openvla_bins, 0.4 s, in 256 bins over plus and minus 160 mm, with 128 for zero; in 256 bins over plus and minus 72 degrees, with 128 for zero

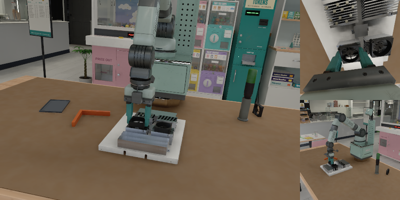R -41 72 845, -7 94 33, 97 13 -18, 52. Camera 428, 7 -94 -33

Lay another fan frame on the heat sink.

128 134 130 128 128 128 114
